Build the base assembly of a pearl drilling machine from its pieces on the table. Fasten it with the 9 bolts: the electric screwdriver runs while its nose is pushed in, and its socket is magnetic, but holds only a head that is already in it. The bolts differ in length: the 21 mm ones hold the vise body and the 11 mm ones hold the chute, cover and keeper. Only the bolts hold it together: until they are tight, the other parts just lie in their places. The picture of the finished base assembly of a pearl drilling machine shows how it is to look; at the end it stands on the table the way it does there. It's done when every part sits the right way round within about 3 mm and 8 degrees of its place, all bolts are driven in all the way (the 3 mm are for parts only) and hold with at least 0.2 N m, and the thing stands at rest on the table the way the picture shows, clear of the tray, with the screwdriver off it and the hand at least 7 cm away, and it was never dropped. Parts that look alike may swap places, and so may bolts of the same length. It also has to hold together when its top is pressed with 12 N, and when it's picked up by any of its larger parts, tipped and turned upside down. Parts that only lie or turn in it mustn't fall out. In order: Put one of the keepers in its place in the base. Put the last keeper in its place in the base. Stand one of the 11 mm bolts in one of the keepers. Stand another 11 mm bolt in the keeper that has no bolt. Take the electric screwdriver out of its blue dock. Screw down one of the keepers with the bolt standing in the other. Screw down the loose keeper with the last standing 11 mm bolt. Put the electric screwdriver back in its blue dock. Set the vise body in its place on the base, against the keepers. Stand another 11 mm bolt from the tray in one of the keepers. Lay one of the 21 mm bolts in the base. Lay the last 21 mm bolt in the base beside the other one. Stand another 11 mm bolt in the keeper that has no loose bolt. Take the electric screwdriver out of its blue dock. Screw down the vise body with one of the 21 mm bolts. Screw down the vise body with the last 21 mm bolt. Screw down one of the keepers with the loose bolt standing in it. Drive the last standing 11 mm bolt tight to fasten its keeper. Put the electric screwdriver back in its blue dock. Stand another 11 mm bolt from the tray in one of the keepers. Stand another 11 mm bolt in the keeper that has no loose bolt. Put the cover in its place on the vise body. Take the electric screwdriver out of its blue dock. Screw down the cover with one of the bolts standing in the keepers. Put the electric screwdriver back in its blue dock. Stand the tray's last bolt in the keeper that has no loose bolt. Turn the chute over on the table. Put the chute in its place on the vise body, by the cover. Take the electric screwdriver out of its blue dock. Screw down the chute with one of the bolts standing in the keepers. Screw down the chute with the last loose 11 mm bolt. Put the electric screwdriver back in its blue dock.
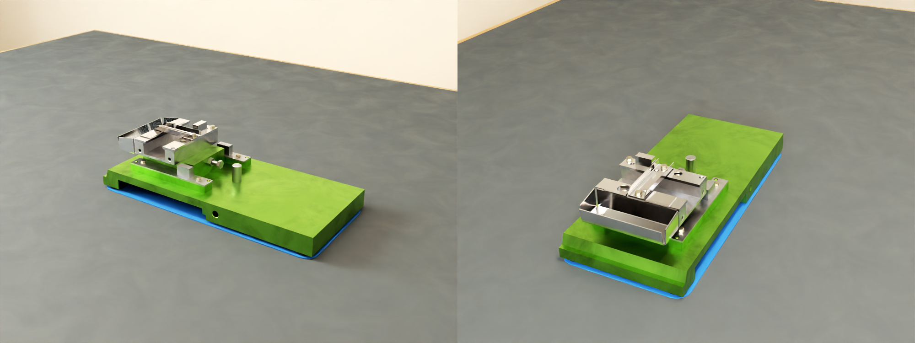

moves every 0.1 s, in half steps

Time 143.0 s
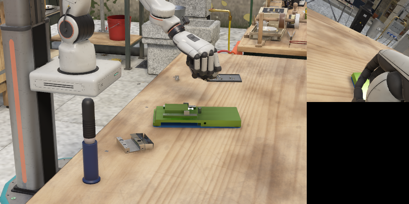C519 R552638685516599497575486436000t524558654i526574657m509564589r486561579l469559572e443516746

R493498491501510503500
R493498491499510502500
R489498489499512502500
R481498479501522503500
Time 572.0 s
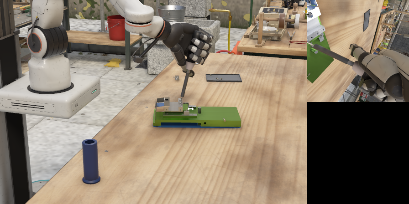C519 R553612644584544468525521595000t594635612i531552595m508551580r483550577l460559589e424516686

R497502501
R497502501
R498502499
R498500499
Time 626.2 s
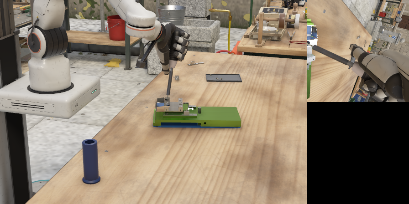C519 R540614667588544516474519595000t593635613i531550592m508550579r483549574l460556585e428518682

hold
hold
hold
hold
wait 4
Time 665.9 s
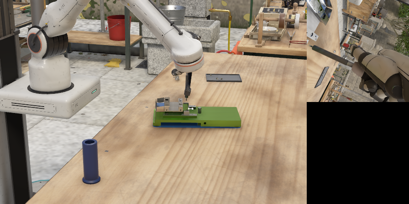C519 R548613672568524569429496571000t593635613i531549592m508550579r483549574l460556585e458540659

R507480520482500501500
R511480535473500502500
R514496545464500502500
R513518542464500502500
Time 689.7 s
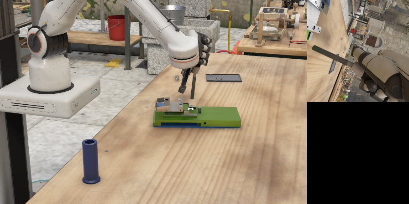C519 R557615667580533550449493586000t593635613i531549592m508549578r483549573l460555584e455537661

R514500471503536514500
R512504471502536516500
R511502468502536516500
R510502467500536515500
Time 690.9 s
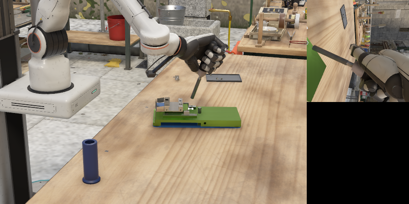C519 R563621642579559484530485594000t593635613i531549592m508549578r483549573l460555584e440524673

R486498470496536514500
R486498472495536513500
R485498474494536515500
R484498476496536516500
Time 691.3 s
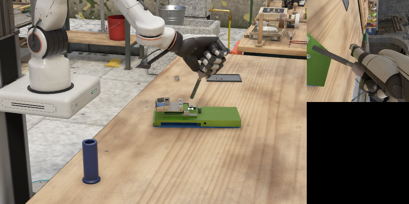C519 R560622634566565462555492583000t593635613i531549592m508549578r483549573l460554583e434520679

R481498477495536513500
R481496479495538513500
R478496480495538513500
R476494479493536512500
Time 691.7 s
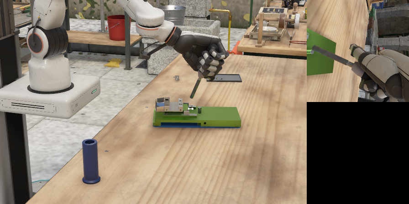C519 R555623627547569444576500565000t593635613i531549592m508549578r483549573l460554583e429517685

R473498482494536510500
R474498485494536510500
R473498487494536510500
R476494485492536510500
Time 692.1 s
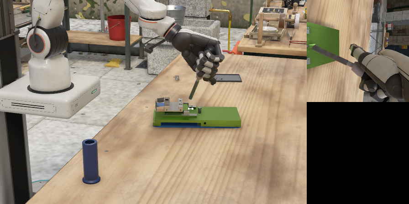C519 R548623622525568431590509542000t593635613i531549592m508549578r483549573l460554583e426516689

R474496489492536510500
R473498491494536510500
R471496492494536510500
R469496491494538510500
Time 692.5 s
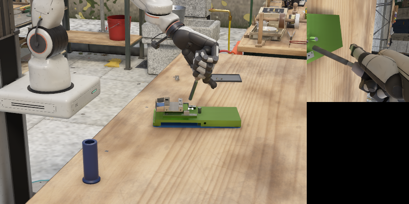C519 R541622619500565424597517515000t593635613i531549592m508549578r483549573l460554583e427516691

R470494494492536508500
R471492497492536508500
R472492499492538508500
R473494502493538506500
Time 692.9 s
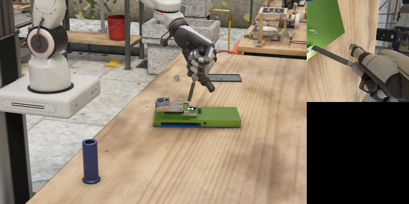C519 R532621617475561425596523486000t593635613i531549592m508549578r483549573l460554583e431517692

R473494502493536506500
R472492504493536506500
R472494504493538506500
R474494506493538506500
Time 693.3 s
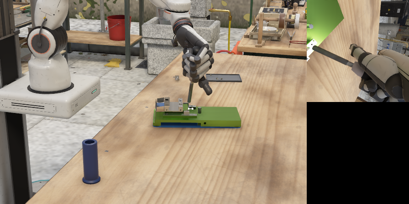C519 R525620618453556432588524460000t593635613i531549592m508549578r483549573l460554583e438519692

R474496506495538507500
R475496509496538505500
R479504504496530505500
R487510499496520505500
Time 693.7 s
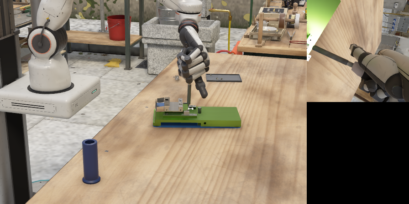C519 R518620620435552445574525438000t593635613i531549592m508549578r483549573l460554583e446522691

R494510500498510504500
hold
hold
hold
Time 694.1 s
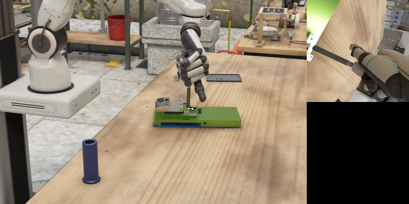C519 R518622620432550447570526434000t593635613i531549592m508549578r483549573l460554583e449524690

hold
hold
R498496499502500496500
hold
hold
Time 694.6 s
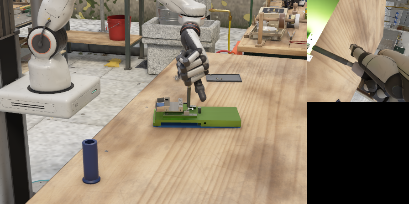C519 R518622620432551447571526434000t593635613i531549592m508549578r483549573l460554583e448524690

hold
R498498499
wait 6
R497500501
R497502503
R494506504
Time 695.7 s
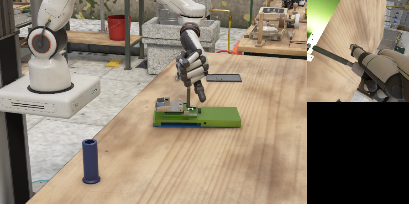C519 R517622620432551447571526434000t593635613i531549592m508549578r483549573l460554583e448524690

R494506504
R498504499
R500504496503500499500
R500504496
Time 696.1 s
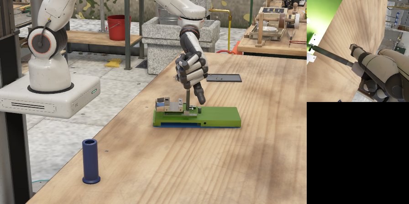C519 R517624620432551447571526434000t593635613i531549592m508549578r483549573l460554583e449524690

R498502495
R498502495
R498502495
R499502497
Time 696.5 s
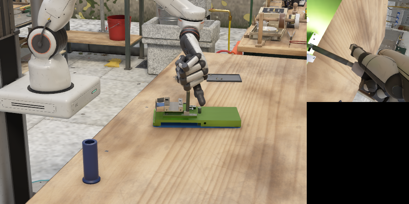C519 R517625619432551448571526434000t593635613i531549592m508549578r483549573l460554583e449524690

R499496502
hold
hold
R497498501
hold
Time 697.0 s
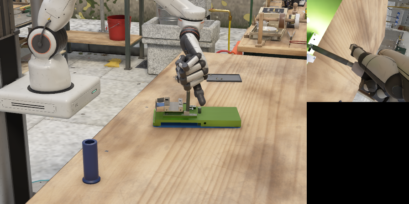C519 R517625619432551448571526434000t593635613i531549592m508549578r483549573l460554583e449524690

hold
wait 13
R496498500
hold
R495498502
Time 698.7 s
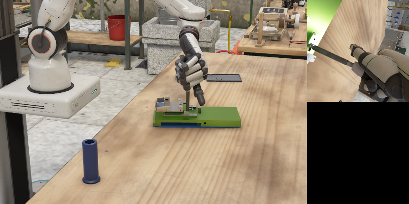C519 R517625619432552448571526434000t593635613i531549592m508549578r483549573l460554583e449524690

hold
R498498504
hold
R501498503
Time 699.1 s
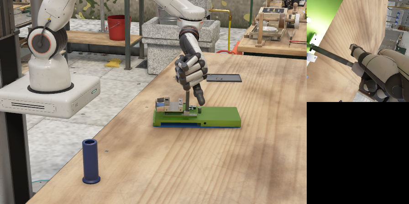C519 R517625620432552448571526434000t593635613i531549592m508549578r483549573l460554583e449524690

hold
R499498502
R497498503
R495498502
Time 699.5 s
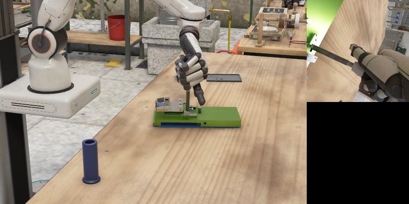C519 R517625620432552448571526434000t593635613i531549592m508549578r483549573l460554583e449524690

R495498502
R495498502
R495498502
R495498502
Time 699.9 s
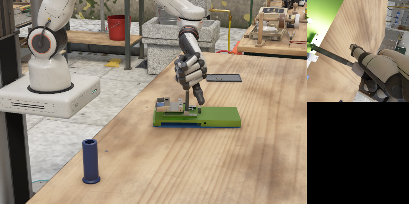C519 R516625621432552448571526434000t593635613i531549592m508549578r483549573l460554583e448524690

hold
R497498503500500500500
hold
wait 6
R499498502
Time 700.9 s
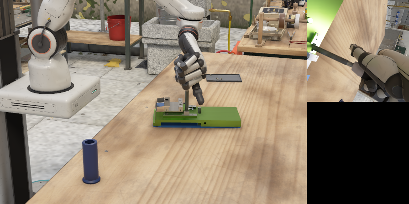C519 R516625621432552448570526434000t593635613i531549592m508549578r483549573l460554583e448524690

R501492509491498501500
R500484520480498500500
R501482529473498502500
R500484530471500501500
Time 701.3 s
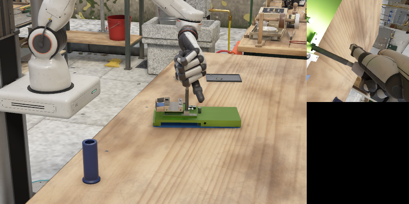C519 R516622624432545442571518432000t593635613i531549592m508549578r483549573l460554583e450524693

R499486532471500501500
R501486533471500503500
R501488533471500503500
R499490532471500503500
